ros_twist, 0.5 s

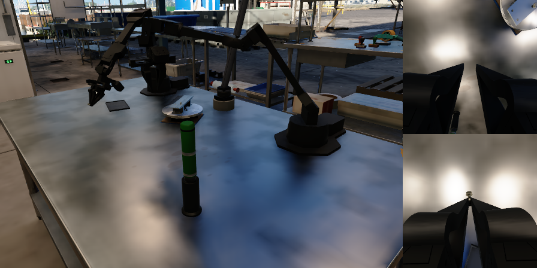R 498 -325 57, 54 10 -84, 11 -99 -5, 3. L 418 95 193, 0 0 -100, -97 24 0, 18. Camera 915 945 438, -58 -71 -40, -77 64 -3

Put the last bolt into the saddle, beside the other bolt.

right_twist: {linear: {x: 0.064, y: 0.173, z: 0.044}, angular: {x: 0.14, y: -0.47, z: 0.48}}
right_gripper: {position: 0.000}
left_twist: {linear: {x: 0.005, y: 0.005, z: 0.004}, angular: {x: 0.00, y: 0.00, z: -0.02}}
left_gripper: {position: 0.018}
